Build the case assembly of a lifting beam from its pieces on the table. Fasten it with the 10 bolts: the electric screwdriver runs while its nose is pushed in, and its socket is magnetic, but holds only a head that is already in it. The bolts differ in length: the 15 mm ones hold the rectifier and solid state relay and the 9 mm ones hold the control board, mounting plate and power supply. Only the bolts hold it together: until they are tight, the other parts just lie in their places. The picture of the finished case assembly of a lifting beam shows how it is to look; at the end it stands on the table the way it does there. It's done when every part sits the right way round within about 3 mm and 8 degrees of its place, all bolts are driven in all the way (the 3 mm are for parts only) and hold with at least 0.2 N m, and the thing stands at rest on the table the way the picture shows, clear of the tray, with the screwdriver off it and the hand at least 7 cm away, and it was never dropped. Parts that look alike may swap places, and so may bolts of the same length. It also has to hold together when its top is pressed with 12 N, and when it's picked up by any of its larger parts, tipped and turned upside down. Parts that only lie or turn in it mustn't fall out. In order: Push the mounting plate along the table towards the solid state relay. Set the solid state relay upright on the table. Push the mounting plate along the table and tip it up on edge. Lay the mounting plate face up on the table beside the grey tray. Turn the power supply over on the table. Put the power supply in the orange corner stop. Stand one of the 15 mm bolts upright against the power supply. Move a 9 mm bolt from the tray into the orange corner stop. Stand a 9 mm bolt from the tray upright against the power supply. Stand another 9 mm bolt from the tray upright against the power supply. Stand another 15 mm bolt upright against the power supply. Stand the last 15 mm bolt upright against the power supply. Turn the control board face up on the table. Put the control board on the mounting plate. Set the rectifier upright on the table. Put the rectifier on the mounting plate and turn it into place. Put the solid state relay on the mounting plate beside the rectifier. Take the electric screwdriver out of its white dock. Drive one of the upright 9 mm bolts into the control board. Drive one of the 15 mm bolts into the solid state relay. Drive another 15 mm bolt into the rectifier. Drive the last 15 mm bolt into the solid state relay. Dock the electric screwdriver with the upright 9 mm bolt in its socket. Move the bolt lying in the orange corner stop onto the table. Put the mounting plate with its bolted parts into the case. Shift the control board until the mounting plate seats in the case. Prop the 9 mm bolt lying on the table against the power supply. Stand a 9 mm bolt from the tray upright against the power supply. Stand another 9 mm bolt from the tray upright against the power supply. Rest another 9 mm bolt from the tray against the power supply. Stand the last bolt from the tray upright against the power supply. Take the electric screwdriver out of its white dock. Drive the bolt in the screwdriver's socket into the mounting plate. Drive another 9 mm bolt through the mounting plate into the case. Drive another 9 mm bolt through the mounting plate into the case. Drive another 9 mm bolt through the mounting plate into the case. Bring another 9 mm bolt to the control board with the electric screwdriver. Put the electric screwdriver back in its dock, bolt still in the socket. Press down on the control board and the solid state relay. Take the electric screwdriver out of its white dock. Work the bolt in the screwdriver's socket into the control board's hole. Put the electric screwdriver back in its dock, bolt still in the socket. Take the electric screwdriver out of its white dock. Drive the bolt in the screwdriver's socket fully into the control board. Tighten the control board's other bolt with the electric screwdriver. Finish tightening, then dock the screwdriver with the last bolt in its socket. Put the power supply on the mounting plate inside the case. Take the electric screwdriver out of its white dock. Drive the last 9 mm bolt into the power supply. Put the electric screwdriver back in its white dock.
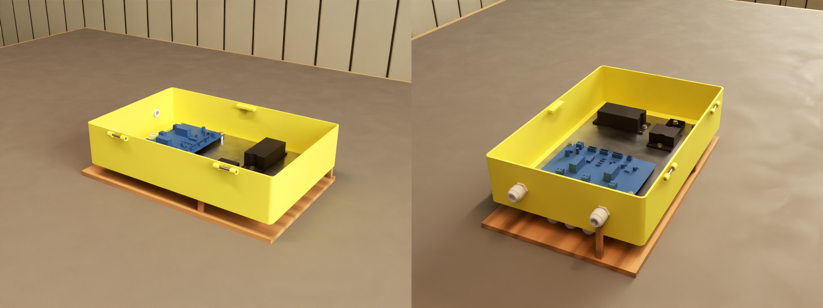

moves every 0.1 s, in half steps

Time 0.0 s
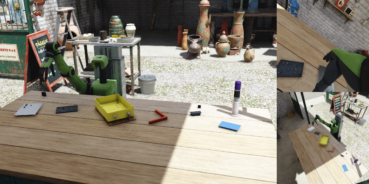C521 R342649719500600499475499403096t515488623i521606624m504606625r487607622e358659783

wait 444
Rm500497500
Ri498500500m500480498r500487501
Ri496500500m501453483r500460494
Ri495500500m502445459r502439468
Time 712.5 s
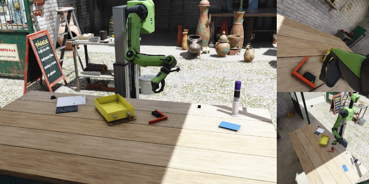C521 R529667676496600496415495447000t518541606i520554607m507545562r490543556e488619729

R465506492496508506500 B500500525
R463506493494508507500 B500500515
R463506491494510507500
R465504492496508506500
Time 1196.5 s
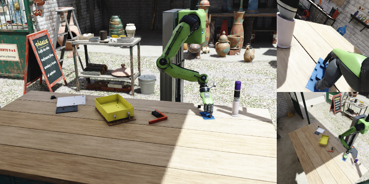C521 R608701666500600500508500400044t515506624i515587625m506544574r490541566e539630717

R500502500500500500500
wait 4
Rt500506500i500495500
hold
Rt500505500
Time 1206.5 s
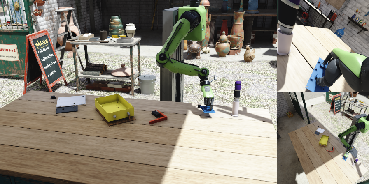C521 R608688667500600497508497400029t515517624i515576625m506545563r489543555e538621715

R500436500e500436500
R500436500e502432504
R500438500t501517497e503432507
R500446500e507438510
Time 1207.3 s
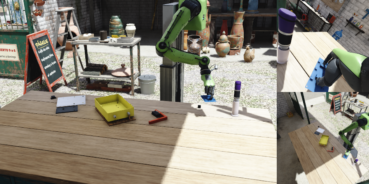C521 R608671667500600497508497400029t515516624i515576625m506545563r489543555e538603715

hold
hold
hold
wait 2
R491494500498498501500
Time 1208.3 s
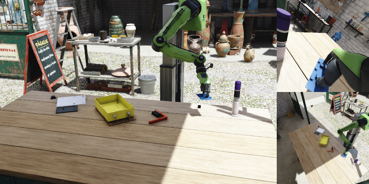C521 R600666668499600495512495401029t515516624i515576625m506545563r489543555e530589708

R459466555508482503500
R470476567515482504500e504386434
R479484572517484503500
R482492566517488503500
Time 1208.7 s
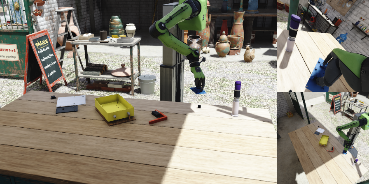C521 R594660680497600502524503403029t515516624i515576625m506545563r489543555e530566695

R485496553517492503500
R488496536512494503500
hold
R498500505
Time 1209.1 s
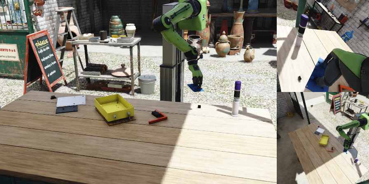C521 R592660688495599510528511405029t515516624i515576625m506545563r489543555e535558689

hold
hold
hold
R502500499 B500500505
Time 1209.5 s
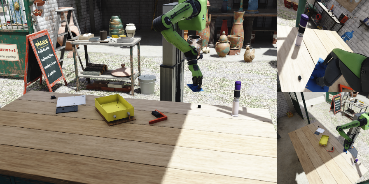C521 R591660688495599510528512405029t515516624i515576625m506545563r489543555e535558689

R511498499499496498500 B500500518
R524494500498490496500 B500500537
R536492505497486495500 B500500553
R544502513493486494500 B500500562
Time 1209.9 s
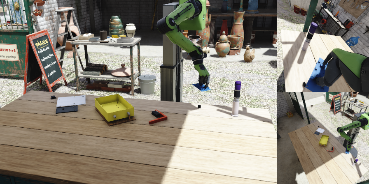C521 R605659689496600509543510410029t515516624i515576625m506545563r489543555e543561686

R542510518492490497500 B500500561
B500500552
R494496496500502500500 B500500536
R471490476508508503500 B500500516
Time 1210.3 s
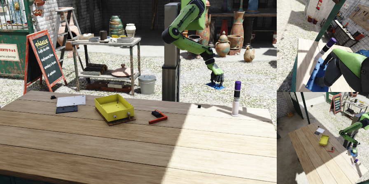C521 R626660695496600505559506419029t515516624i515576625m506545563r489543555e551574690

R463496473509514505500 B497500503
R466504485505514506500 B492500498
R471504496500512504500 B486500498
R477498502 B479500499
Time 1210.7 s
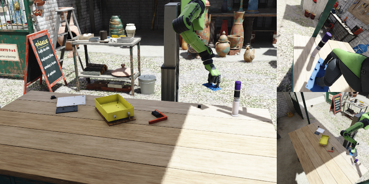C521 R618660692493599509551511415029t515516624i515576625m506545563r489543555e561559680

R488498503 B473500500
B467500500
B462500500
R500500500500500500500 B457500500
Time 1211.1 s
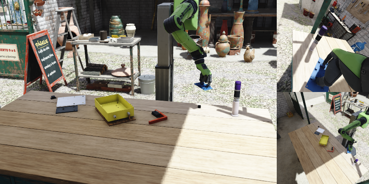C521 R604660696493599509551511415029t515516624i515576625m506545563r489543555e548559683

R496498502 B452500500
B447500500
B442500500
Rt500517497 B438500500
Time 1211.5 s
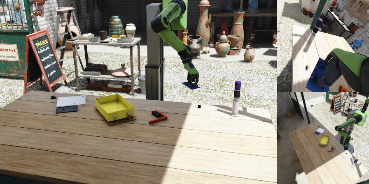C521 R583660701492599509551511415029t515516624i515576625m506545563r489543555e528559688

B434500500
B431500500
Rt501517497 B429500500
B427500500
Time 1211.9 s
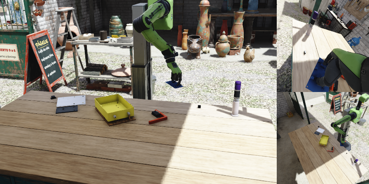C521 R556660709493599509551511415029t515517624i515576625m506545563r489543555e501559696

B425500500
B423500500
B422500500
B422500500
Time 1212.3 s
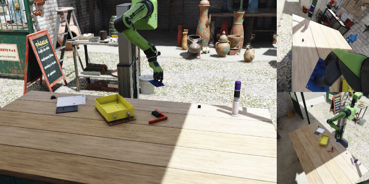C521 R525660717493599509551511414029t515517624i515576625m506545563r489543555e470559704

B422500500
B423500500
B424500500
B426500500
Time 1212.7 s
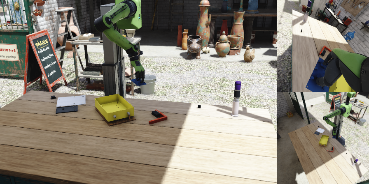C521 R494660726493599509551511414029t515517624i515576625m506545563r489543555e439559713

B428500500
Rt502517497 B431500500
B434500500
B438500500
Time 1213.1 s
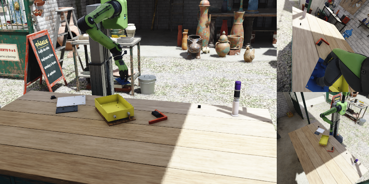C521 R466660733493599509551511414029t515516624i515576625m506545563r489543555e411559720

Rt501517497 B441500500
B446500500
B451500500
B456500500
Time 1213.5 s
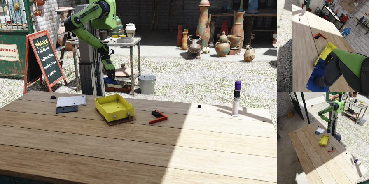C521 R444660739493599509551511414029t515516624i515576625m506545563r489543555e389559726

B460500500
B466500500
B472500500
B478500500
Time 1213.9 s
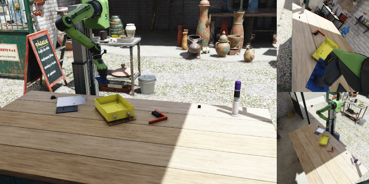C521 R430660743493599509551511414029t515516624i515576625m506545563r489543555e375559730

B484500500
B490500500
B496500499
R497502499501502502500 B500500490
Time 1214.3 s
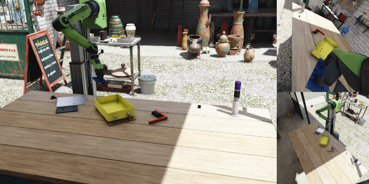C521 R426660745493599509551511414029t515516624i515576625m506545563r489543555e371559732

R488504497501506502500 B501500474
R473508495500512504500 B500500455
R458510495498516505500 B500500441
R455512499498516505500 B500500433
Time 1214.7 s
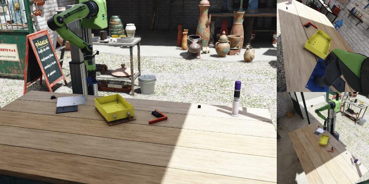C521 R409661742492599510534512407029t515516624i515576625m506545563r489543555e358558735

R466510503499512503500 B500500429
R482506504499508503500 B500500431
B500500439
R508496498500498500500 B500500451
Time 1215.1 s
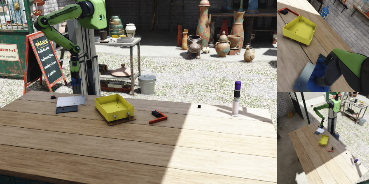C521 R382663743493599512509512401029t515516624i515576625m506545563r489543555e332560749

R522492494501492497500 B500500467
R533488491501486497500 B500500484
R541488489500484496500
R539490493498484496500
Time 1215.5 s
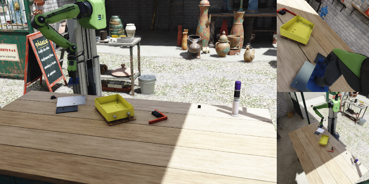C521 R381661742495599512511512401029t515516624i515576625m506545563r489543555e329557749

R525492497498488496500
R513496500
hold
hold
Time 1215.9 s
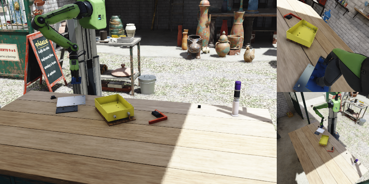C521 R385660742496599511517511402029t515516624i515576625m506545563r489543555e328559750

hold
hold
hold
hold
hold
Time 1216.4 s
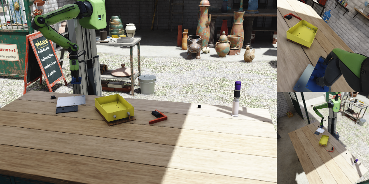C521 R385660742496599511517511402029t515516624i515576625m506545563r489543555e328559750

R500504500e500504500
R500516500e500516500
R500532500e500532500
R501548502e501548497
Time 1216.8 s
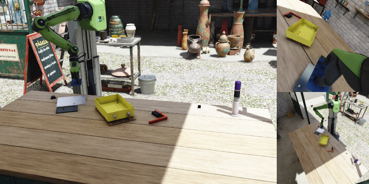C521 R385664742496599511517511402029t515516624i515576625m506545563r489543555e328563751

R503558501e503558496
R503564501e505564496
R503566501e506568493
R504564503e509568487
